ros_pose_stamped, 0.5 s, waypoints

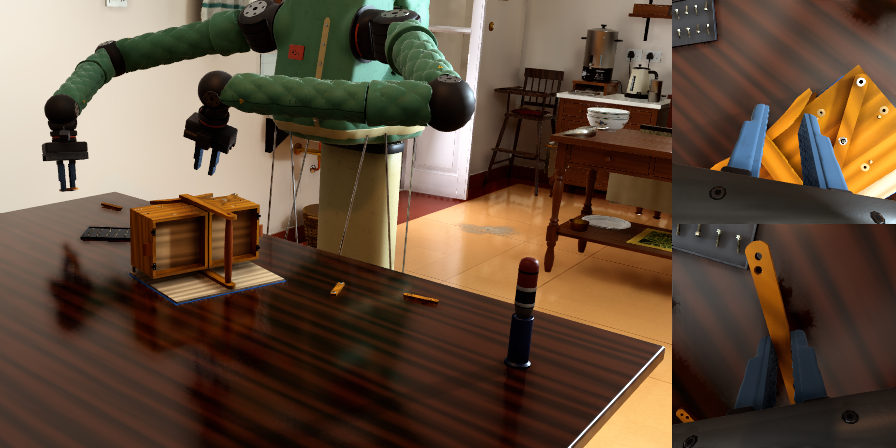R 685 -397 102, 11 23 -97, 94 -34 2, 13. L 653 99 236, -19 -38 -90, -40 87 -29, 26. Camera 1954 1449 631, -78 -57 -27, -60 80 5
right_pose: {position: {x: 0.6849, y: -0.3971, z: 0.1016}, orientation: {x: -0.812, y: -0.570, z: -0.110, w: 0.062}}
right_gripper: {position: 0.0133}
left_pose: {position: {x: 0.6532, y: 0.0992, z: 0.2357}, orientation: {x: 0.184, y: -0.958, z: 0.175, w: 0.132}}
left_gripper: {position: 0.0262}

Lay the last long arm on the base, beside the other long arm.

right_pose: {position: {x: 0.6955, y: -0.3085, z: 0.1715}, orientation: {x: -0.697, y: -0.625, z: -0.323, w: 0.138}}
right_gripper: {position: 0.0000}
left_pose: {position: {x: 0.6957, y: 0.0399, z: 0.2776}, orientation: {x: 0.155, y: -0.846, z: 0.415, w: 0.295}}
left_gripper: {position: 0.0353}
